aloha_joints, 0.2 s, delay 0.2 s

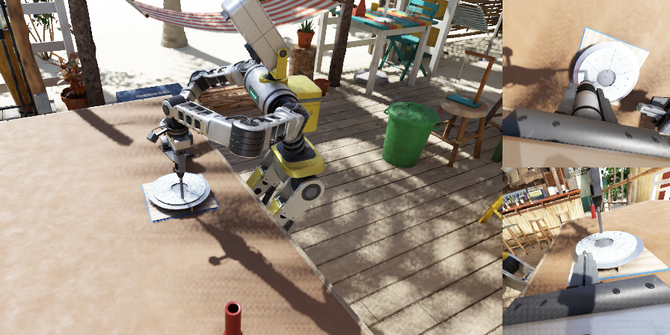R joints 61 49 -93 96 -11 47 -115, 379 -33 81, -14 98 -12, 99 14 0, 2. L joints 110 46 -103 111 -77 87 -107, 409 179 179, 0 1 -100, 18 -98 0, 33. Torso joints 335. Base. Camera 498 1232 873, -25 -79 -55, -96 28 4
[1.912, 0.808, -1.791, 1.930, -1.343, 1.520, -1.871, 0.30, 1.062, 0.856, -1.630, 1.676, -0.193, 0.816, -1.999, 0.01, 0.335, 0.000, 0.000, 0.000]

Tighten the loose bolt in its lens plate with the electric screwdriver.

[1.931, 0.810, -1.826, 1.934, -1.335, 1.490, -1.511, 0.21, 1.058, 0.853, -1.630, 1.671, -0.193, 0.817, -2.003, 0.00, 0.337, 0.000, 0.000, 0.000]
